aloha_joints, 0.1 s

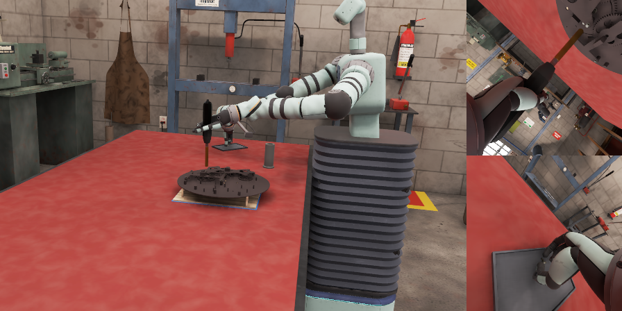R joints 69 -2 -13 21 25 -117 158, 588 -159 1, 0 -1 -100, -7 -100 1, 6, tips 15 26 90, 15 53 92, 5 37 62. L joints 23 77 -26 103 15 -56 5, 566 528 215, 49 85 -16, -82 52 24, 0, tips 20 -58 97, 16 -61 105, 4 -33 103. Torso joints 243. Base. Camera 225 1936 501, 15 -96 -25, -98 -17 5
[0.397, 1.343, -0.454, 1.805, 0.257, -0.975, 0.089, 0.00, 0.020, -0.058, 0.097, 0.016, -0.061, 0.105, 0.004, -0.033, 0.103, 1.197, -0.040, -0.230, 0.362, 0.431, -2.041, 2.760, 0.08, 0.015, 0.026, 0.090, 0.015, 0.053, 0.092, 0.005, 0.037, 0.062, 0.243, 0.000, 0.000, 0.000]

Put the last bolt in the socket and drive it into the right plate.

[0.398, 1.345, -0.454, 1.805, 0.264, -0.974, 0.088, 0.00, 0.022, -0.073, 0.086, 0.017, -0.048, 0.101, 0.004, -0.031, 0.101, 1.209, -0.042, -0.235, 0.333, 0.429, -2.017, 2.754, 0.07, 0.015, 0.027, 0.090, 0.015, 0.052, 0.092, 0.005, 0.037, 0.062, 0.243, 0.000, 0.000, 0.000]
